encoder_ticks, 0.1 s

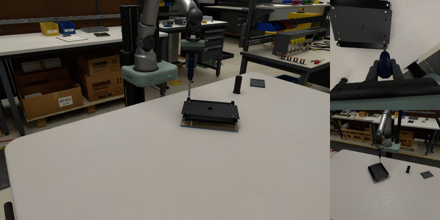R joints -23 11 -24 117 6 54 -146, 455 7 244, -1 0 -100, -62 -78 1, 29. Torso joints 494. Base. Camera 1289 -777 576, -71 53 -46, 60 80 1
1786,2174,1770,3375,2111,2659,388,29,494,0,0,2048

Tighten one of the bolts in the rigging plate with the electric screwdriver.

1798,2187,1769,3361,2119,2654,371,0,494,0,0,2048
